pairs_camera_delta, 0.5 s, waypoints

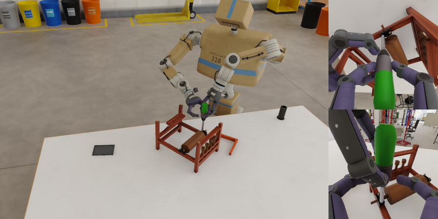R 210 32 1403, 39 70 -60, -92 22 -33, 46, tips 0 -32 130, 0 31 131. L 214 20 1391, -38 84 38, 41 52 -75, 23, tips 0 21 145, 0 -19 145. Base. Camera 1006, 1 -83 -56

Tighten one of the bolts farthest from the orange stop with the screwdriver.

R: position x=-7 y=-26 z=+6 rotation rx=+0.1 ry=-0.3 rz=+0.1 grip=+1 index index_x=+0 index_y=+0 index_z=+0 | L: position x=+0 y=-13 z=-8 rotation rx=-0.2 ry=-0.1 rz=+0.1 grip=-15 thumb thumb_x=+0 thumb_y=-22 thumb_z=-10 index index_x=+0 index_y=+33 index_z=-17 | base forward=+0 left=+0 turn_left=+0.0
